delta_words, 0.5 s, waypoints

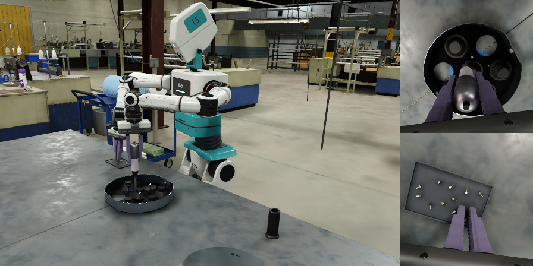R -442 633 1711, -5 100 -7, -82 0 57, 8. L -264 481 1297, 0 100 -1, 95 0 32, 36. Base. Camera 1409, 1 27 96, 100 -3 0

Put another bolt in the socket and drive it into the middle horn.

R right 0 cw 1 close 3 L right 0 tipaway 1 ccw 1 tipleft 1 close 35 B500500500
